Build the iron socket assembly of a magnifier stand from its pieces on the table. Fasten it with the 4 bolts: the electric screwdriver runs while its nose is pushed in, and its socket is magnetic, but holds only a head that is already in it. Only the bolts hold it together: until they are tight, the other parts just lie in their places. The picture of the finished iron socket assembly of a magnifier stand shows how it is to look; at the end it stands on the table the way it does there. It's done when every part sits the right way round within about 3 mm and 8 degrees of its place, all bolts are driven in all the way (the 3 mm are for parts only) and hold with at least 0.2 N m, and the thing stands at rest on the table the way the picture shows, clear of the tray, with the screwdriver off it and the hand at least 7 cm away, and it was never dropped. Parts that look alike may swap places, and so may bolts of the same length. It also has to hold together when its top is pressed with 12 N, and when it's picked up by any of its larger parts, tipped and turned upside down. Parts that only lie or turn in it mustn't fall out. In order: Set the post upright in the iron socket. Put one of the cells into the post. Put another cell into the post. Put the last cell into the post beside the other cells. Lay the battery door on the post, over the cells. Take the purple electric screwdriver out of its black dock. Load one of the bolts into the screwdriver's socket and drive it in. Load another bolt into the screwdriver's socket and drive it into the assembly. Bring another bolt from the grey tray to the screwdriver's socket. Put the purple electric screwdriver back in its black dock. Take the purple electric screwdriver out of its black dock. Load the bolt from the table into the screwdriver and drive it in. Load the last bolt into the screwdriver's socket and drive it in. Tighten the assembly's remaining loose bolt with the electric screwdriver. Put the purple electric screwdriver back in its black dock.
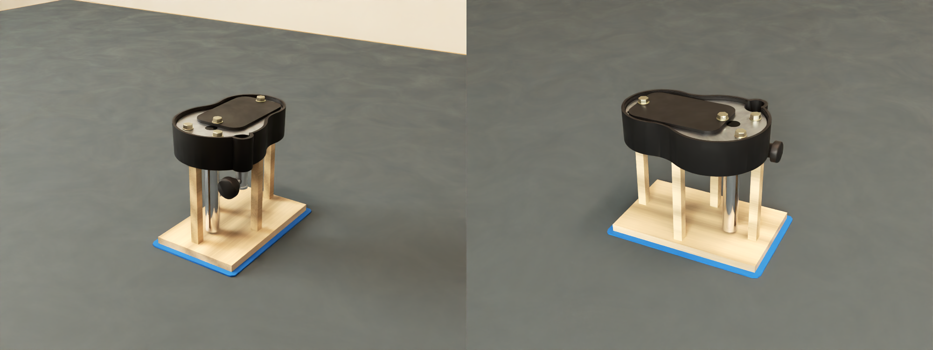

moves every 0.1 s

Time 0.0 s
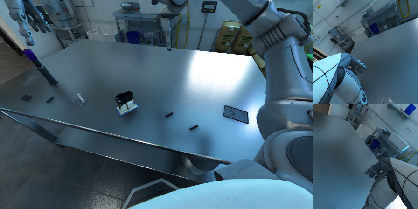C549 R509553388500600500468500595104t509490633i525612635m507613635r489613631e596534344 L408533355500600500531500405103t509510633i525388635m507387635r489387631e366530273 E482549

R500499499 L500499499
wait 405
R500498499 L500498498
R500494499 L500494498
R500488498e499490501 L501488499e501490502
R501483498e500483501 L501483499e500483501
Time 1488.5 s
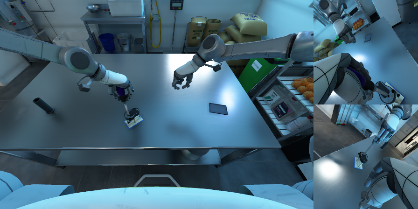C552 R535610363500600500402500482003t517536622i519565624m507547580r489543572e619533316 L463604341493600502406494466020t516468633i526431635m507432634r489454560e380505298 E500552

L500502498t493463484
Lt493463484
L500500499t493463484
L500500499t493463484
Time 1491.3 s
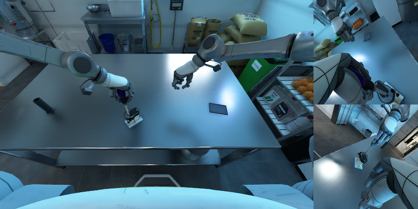C552 R535610363500600500402500482003t517536622i519565624m507547580r489543572e619533317 L463607341493600503406495466020t516468633i526431635m507432634r489454560e380506300 E500552

Lt493463484
Lt493463484
Lt493463484
L500504499t493463484
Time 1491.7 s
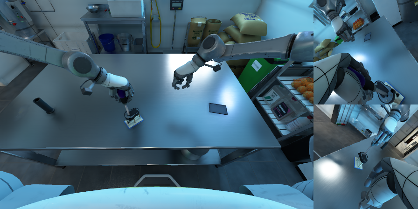C552 R535610363500600500402500482003t517536622i519565624m507547580r489543572e619533317 L463608341493600503406495466020t516468633i526431635m507432634r489454560e380506300 E500552

Lt493463484
L499504498t493463484
Lt493463483
Lt493463483
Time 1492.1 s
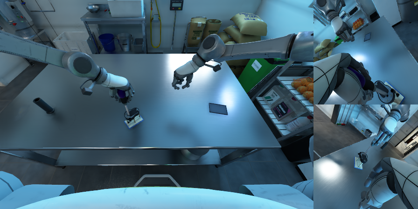C552 R535610363500600500402500482003t517536622i519565624m507547580r489543572e619533317 L463608341493600503406495466020t516468633i526431635m507432634r489454560e380506300 E500552

Lt493463483
Lt493463484
Lt493463483e509495505
Lt493463483
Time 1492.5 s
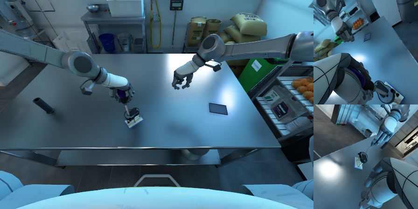C552 R535610363500600500402500482003t517536622i519565624m507547580r489543572e619533317 L463607341493600503406495466020t516468633i526431635m507432634r489454560e382505300 E500552

Lt493463483
Lt493463483
Lt493463483
Lt493463483
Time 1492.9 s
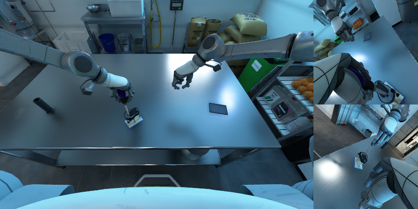C552 R535610363500600500402500482003t517536622i519565624m507547580r489543572e619533317 L463607341493600503406495466020t516468633i526431635m507432634r489454560e382504301 E500552

Lt493463483i496520492
Lt493463483
Lt493463483
Lt493463483
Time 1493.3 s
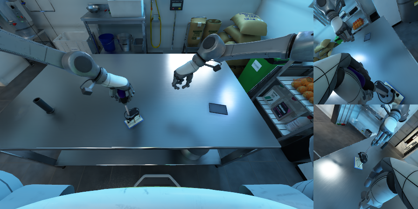C552 R535610363500600500402500482003t517536622i519565624m507547580r489543572e619533317 L463607341493600503406495466020t516468633i525431634m507432634r489454560e382504301 E500552

Lt493463483
Lt493463483
Lt493463483
Lt493463483
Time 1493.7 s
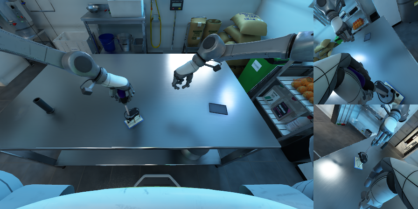C552 R535610363500600500402500482003t517536622i519565624m507547580r489543572e619533317 L463607341493600503406495466020t516468633i525431634m507432634r489454560e382504301 E500552

Lt493463483
Lt493463483
Lt493463483
Lt493463483
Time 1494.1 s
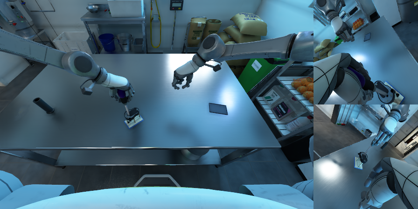C552 R535610363500600500402500482003t517536622i519565624m507547580r489543572e619533317 L463607341493600503406495466020t516468633i525431634m507432634r489454560e382504301 E500552

Lt493463483
Lt493463483
Lt493463483
Lt493463483
Lt493463483
Lt493463483
Lt493463483
Lt493463483
Lt493463483
